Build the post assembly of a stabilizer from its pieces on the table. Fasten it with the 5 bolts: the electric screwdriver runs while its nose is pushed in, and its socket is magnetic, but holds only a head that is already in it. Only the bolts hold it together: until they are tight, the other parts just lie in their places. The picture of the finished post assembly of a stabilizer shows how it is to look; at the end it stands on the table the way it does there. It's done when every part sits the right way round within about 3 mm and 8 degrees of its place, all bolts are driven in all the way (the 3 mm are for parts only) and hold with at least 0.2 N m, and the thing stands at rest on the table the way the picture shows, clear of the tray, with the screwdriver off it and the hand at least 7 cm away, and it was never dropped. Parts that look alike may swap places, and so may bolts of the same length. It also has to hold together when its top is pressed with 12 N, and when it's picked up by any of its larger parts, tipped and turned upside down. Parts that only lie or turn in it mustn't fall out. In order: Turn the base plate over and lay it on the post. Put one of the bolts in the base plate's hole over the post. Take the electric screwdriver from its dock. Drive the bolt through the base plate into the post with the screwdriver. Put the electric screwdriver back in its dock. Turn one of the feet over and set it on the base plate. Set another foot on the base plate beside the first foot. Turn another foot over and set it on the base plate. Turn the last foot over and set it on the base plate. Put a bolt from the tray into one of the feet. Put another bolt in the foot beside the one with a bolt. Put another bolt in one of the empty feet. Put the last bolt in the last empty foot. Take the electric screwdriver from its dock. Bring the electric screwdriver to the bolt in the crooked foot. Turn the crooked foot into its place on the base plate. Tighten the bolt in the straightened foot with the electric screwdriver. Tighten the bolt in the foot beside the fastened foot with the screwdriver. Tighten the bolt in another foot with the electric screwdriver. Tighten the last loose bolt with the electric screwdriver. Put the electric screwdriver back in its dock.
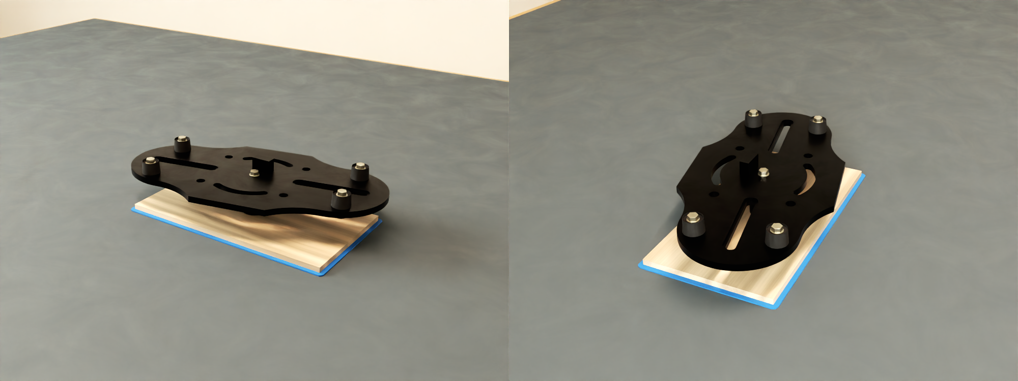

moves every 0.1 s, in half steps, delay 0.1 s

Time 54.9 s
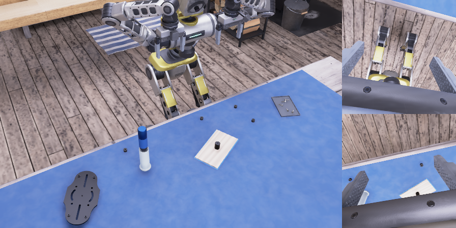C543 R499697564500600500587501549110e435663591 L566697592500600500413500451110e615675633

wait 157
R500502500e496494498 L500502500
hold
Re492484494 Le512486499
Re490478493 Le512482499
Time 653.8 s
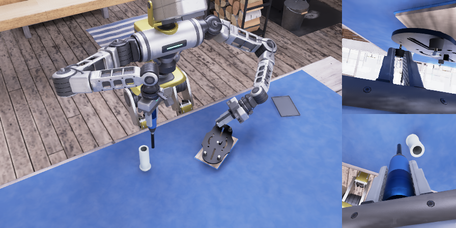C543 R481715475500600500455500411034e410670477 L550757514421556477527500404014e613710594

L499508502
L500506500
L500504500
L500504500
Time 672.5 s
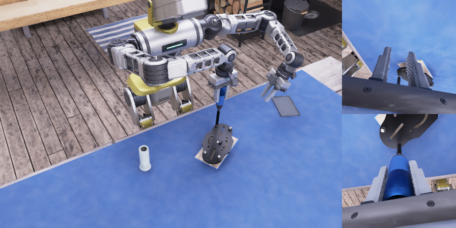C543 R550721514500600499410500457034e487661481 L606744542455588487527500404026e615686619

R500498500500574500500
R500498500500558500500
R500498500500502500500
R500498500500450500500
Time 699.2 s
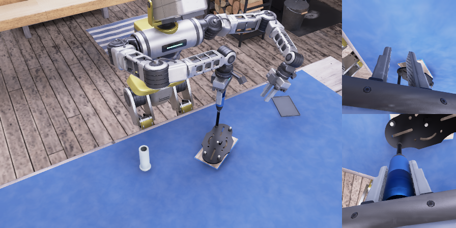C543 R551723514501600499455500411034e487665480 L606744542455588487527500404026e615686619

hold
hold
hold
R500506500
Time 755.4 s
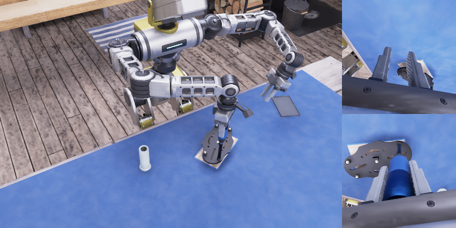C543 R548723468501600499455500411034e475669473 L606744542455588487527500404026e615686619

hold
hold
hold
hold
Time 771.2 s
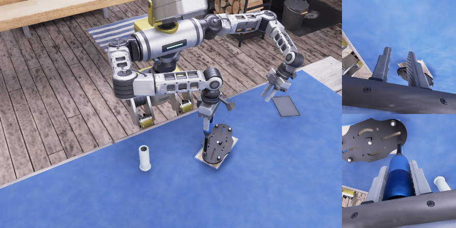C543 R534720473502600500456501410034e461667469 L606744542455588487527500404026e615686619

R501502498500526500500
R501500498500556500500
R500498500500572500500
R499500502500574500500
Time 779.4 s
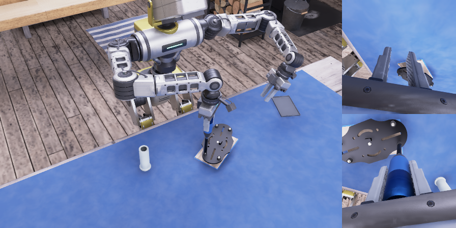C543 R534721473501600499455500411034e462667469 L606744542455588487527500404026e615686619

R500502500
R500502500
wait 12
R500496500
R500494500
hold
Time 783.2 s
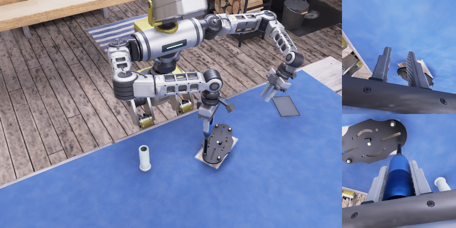C543 R534721473501600500455500411034e461667469 L606744542455588487527500404026e615686619

R500498500
hold
R500502500
R501504498
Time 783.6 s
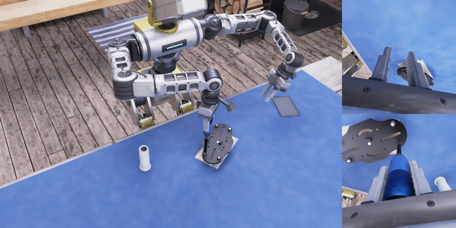C543 R534721473501600499455500411034e461667469 L606744542455588487527500404026e615686619

hold
R500500500
hold
hold
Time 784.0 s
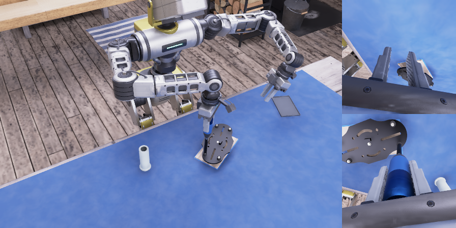C543 R534721473501600500455500411034e461668469 L606744542455588487527500404026e615686619

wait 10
R500500500
R500504500
R500506500
R500508500
R500508500
R500508500
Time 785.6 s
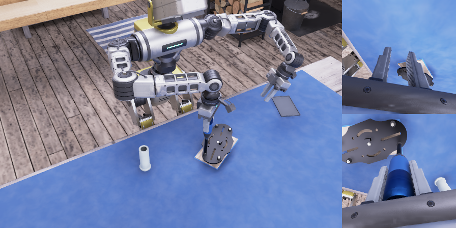C543 R534722473501600499455500411034e461668469 L606744542455588487527500404026e615686619

R500508500
hold
hold
hold
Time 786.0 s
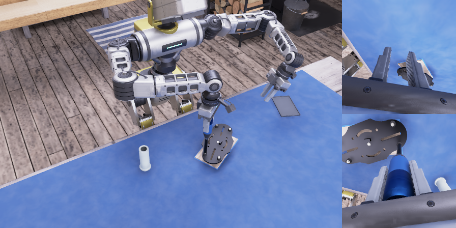C543 R534722473501600499455500411034e462668469 L606744542455588487527500404026e615686619

R501508498
hold
R500508500
hold
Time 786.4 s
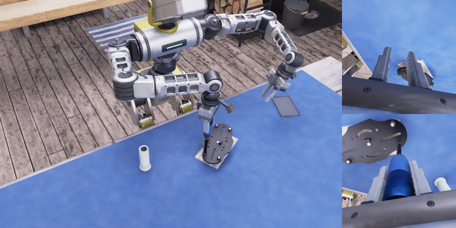C543 R534722473501600500455500411034e462668469 L606744542455588487527500404026e615686619

R500508500
hold
hold
R500508500
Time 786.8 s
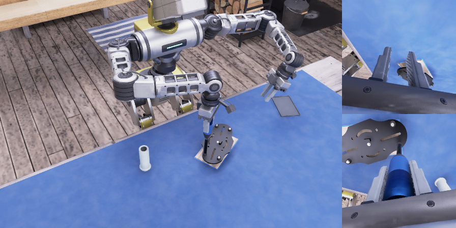C543 R534722473501600499455500411034e462668469 L606744542455588487527500404026e615686619

hold
hold
hold
hold
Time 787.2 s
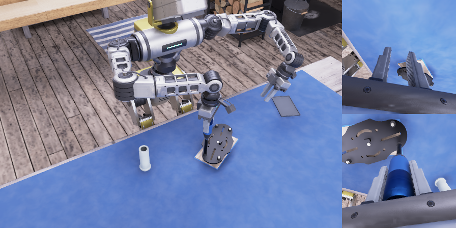C543 R534722473501600499455500411034e462668469 L606744542455588487527500404026e615686619

hold
hold
hold
hold
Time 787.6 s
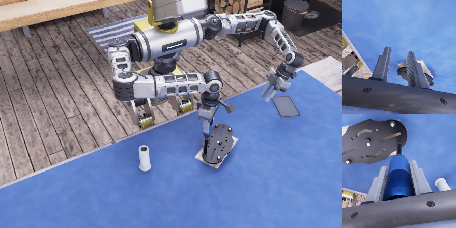C543 R534723473501600499455500411034e462668469 L606744542455588487527500404026e615686619

hold
hold
hold
R500506500
hold
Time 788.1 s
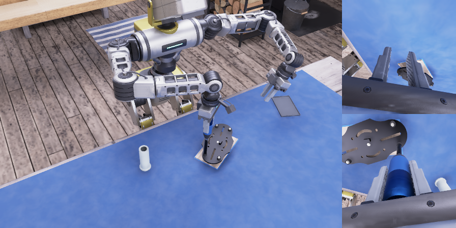C543 R534723473501600499455500411034e462668469 L606744542455588487527500404026e615686619

hold
hold
hold
R499508502
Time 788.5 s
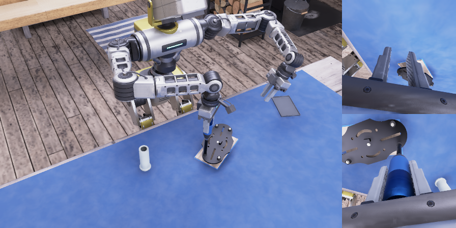C543 R534723473501600499455500411034e462668469 L606744542455588487527500404026e615686619

hold
hold
R500508500
hold
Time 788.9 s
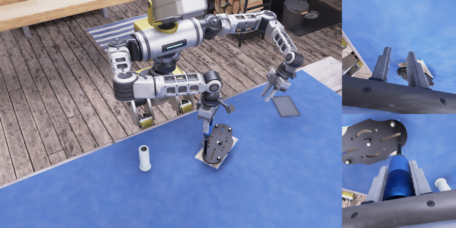C543 R534723473501600499455500411034e462668469 L606744542455588487527500404026e615686619

hold
hold
hold
hold
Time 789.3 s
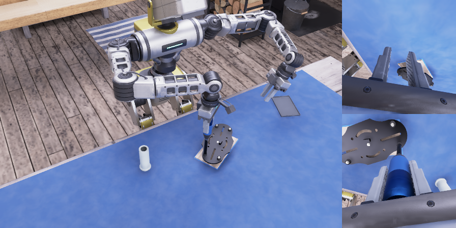C543 R534723473501600499455500411034e462668469 L606744542455588487527500404026e615686619

R500508500
hold
hold
hold
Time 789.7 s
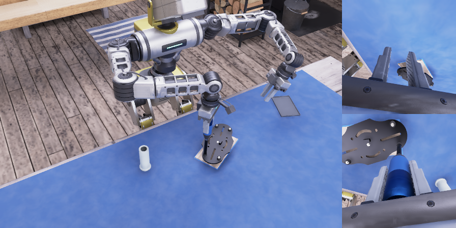C543 R534723473501600499455500411034e462669469 L606744542455588487527500404026e615686619

R500508500
hold
hold
hold
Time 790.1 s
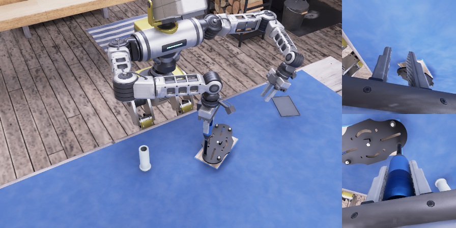C543 R534723473501600499455500411034e462669469 L606744542455588487527500404026e615686619

hold
hold
hold
hold
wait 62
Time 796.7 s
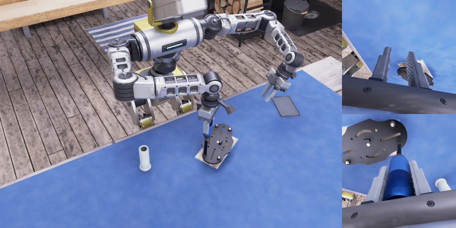C543 R534723473501600499455500411034e462669469 L606744542455588487527500404026e615686619

hold
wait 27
R500500500
R500486500
R497468501
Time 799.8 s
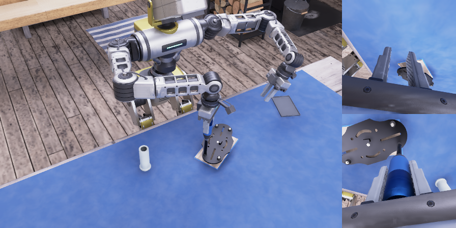C543 R534723473501600499455500411034e462668469 L606744542455588487527500404026e615686619

R491446500
R471440498
R439450492e440472497
R414458487
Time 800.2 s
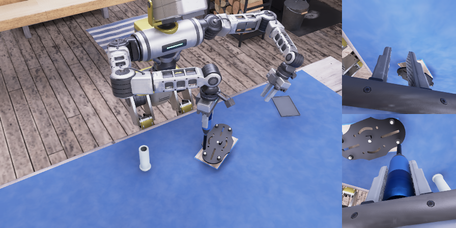C543 R530713473501600499455500411034e455663469 L607744542455588487527500404026e615686619

R404464489
R404468489
R403468490
R400468491
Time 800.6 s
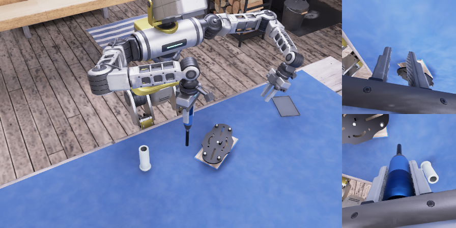C543 R507705470502600499455500411034e435662470 L606744542455588487527500404026e615686619

R398472490
R397480489
R396486486
R402498488
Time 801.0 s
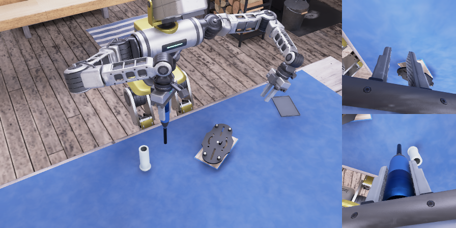C543 R488701468502600499455500411034e415664475 L606744542455588487527500404026e615686619

R414516490
R438536493
R470554497
R495566502e484518509
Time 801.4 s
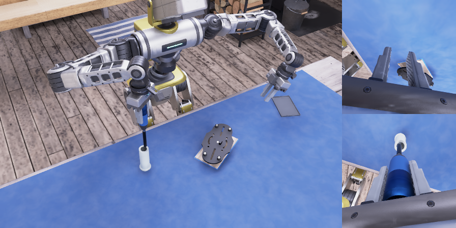C543 R472708466502600499455500411034e403670481 L606744542455588487527500404026e615686619

R504572502
R502570501
R500566500
R501556498
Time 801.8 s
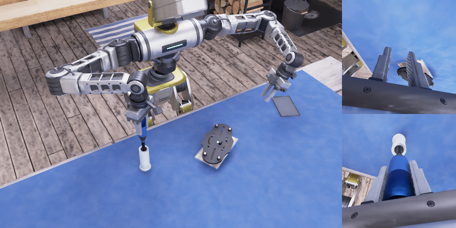C543 R472723466501600499455500411034e401675482 L606744542455588487527500404026e615686619

R501540498
R500522500
R499508502
hold
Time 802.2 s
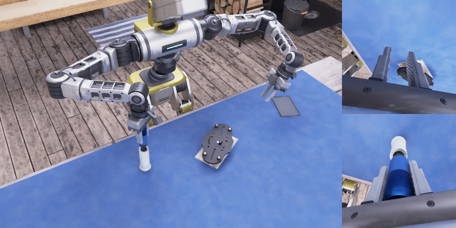C543 R472729466501600499455500411034e401676482 L606744542455588487527500404026e615686619

R502498501
hold
hold
hold
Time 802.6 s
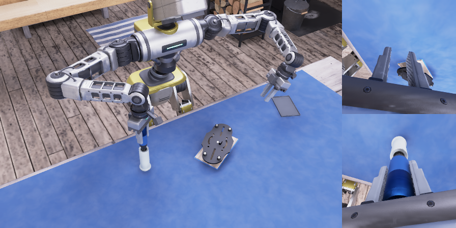C543 R472729466501600499455500411034e401676482 L606744542455588487527500404026e615686619

hold
R500504500
R502510501
R501514503
R499514502
R500512500
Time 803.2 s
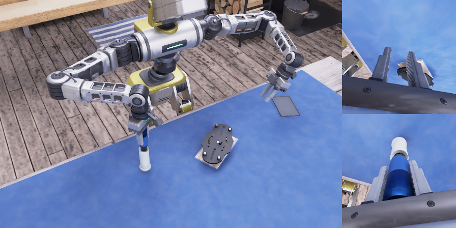C543 R472732466501600499455500411034e401677482 L606744542455588487527500404026e615686619

R500510500500500500522
R500506500
hold
hold
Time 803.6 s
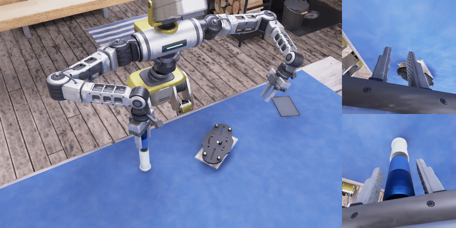C543 R472734466501600499455500411056e401678482 L606744542455588487527500404026e615686619

R500498500
R500486500
R501468498
R501450498
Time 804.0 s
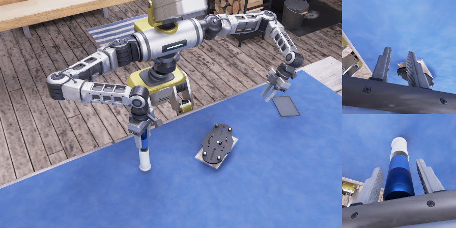C543 R472731466501600499455500411056e401677482 L606744542455588487527500404026e615686619

R499436497e503476499
R498422499
R498414499
R497422501
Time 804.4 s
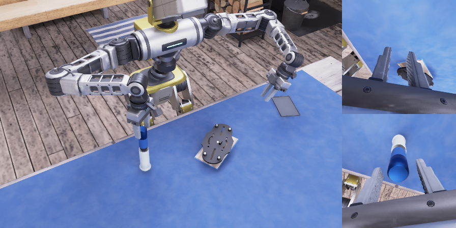C543 R472713466502600499455500411056e402672482 L606744542455588487527500404026e615685619

R499436502
R499462502
hold
hold
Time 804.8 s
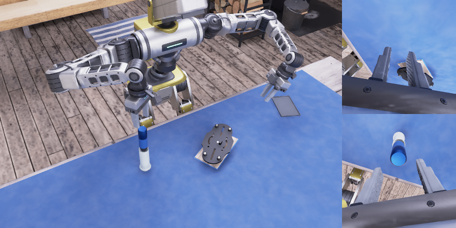C543 R472706466501600499455500411056e403669481 L606744542455588487527500404026e615685619

hold
hold
hold
R500500500
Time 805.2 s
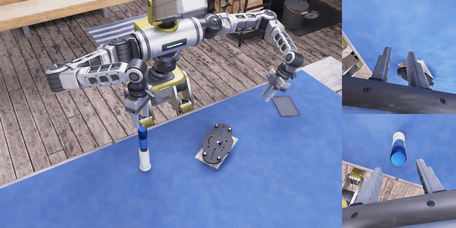C543 R472706466501600499455500411056e403669481 L606744542455588487527500404026e615685619

hold
hold
hold
hold
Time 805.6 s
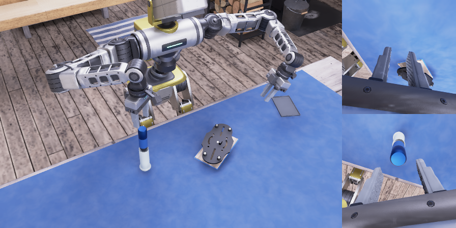C543 R472706466501600499455500411056e403669481 L606744542455588487527500404026e615685619

done
